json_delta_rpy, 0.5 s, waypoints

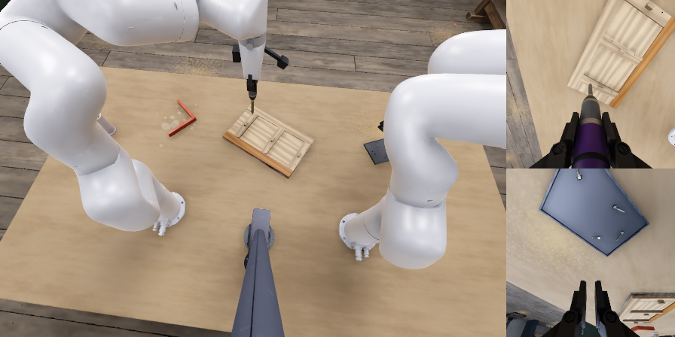R 435 -417 111, 15 31 -94, -89 45 1, 11. L 468 78 229, 0 0 -100, -100 0 0, 29. Camera -100 7 785, 41 5 -91, 12 -99 0

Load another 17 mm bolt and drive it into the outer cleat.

{"right": {"position": {"x": -5.5, "y": -7.4, "z": -17.0}, "rotation": {"roll": -0.4, "pitch": -0.3, "yaw": -34.2}}, "left": {"position": {"x": 0.0, "y": -0.2, "z": 0.9}, "grip": 0.00}}
